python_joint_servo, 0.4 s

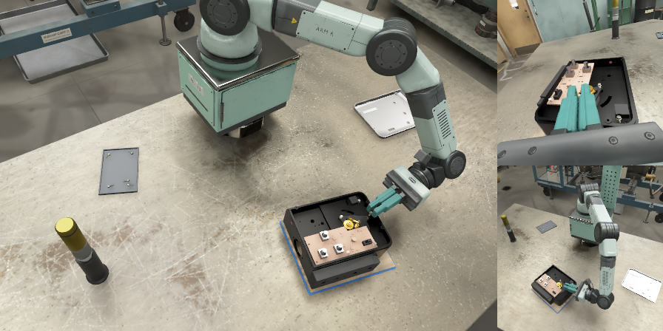R joints -36 85 -12 58 133 -95 145, 503 51 102, -4 -98 -17, -100 4 0, 6. Camera 662 -489 829, -46 40 -80, 57 82 8
arm.servo_j([-0.631, 1.489, -0.204, 1.014, 2.319, -1.666, 2.531])
arm.gripper.move(0.006)

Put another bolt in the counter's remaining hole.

arm.servo_j([-0.627, 1.503, -0.202, 1.002, 2.319, -1.663, 2.532])
arm.gripper.move(0.000)
